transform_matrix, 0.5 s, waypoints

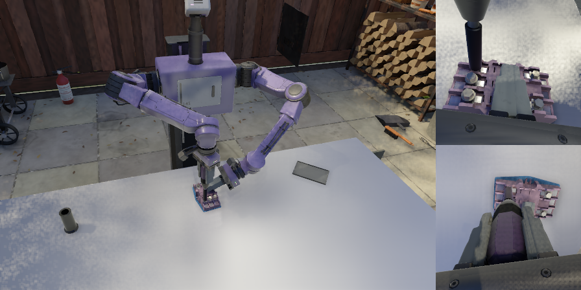R 535 -81 159, 0 0 -100, -93 -37 0, 34. L 492 -60 51, 4 -91 -41, -100 -5 0, 0. Base. Camera 1320 -309 958, -74 25 -62, 29 96 4
right matrix: 0.374 -0.927 0.002 0.535 -0.927 -0.374 -0.005 -0.081 0.005 0.000 -1.000 0.159; gripper: 0.034
left matrix: 0.022 -0.999 0.044 0.492 -0.408 -0.049 -0.911 -0.060 0.913 0.002 -0.409 0.051; gripper: 0.000
base: 0.000 0.000 0.000

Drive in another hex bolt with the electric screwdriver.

right matrix: 0.374 -0.927 -0.002 0.535 -0.927 -0.374 -0.005 -0.081 0.003 0.004 -1.000 0.154; gripper: 0.000
left matrix: 0.023 -0.999 0.044 0.493 -0.409 -0.049 -0.911 -0.060 0.912 0.003 -0.409 0.051
base: 0.000 0.000 0.001
